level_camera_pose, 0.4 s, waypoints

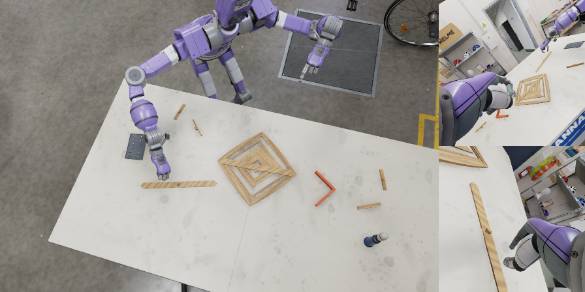R -338 1603 544, -28 92 -26, 58 -6 -82, 11, tips 15 28 124, 15 65 126, 7 43 74, -10 40 66. L 362 1330 942, -9 98 -19, 46 21 86, 0, tips 32 -78 95, 29 -110 122, 6 -40 64, -10 -38 59. Base. Camera 1689, -3 92 40, 100 3 0
R416901386472592474558494418011t500500500i500500500m500500500r500500500 L591833486491598481546521586000t500500500i500500500m500500500r500500500 B500500500

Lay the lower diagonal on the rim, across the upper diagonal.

R432909383471591470573501431011 L591833485t500500501i500501500
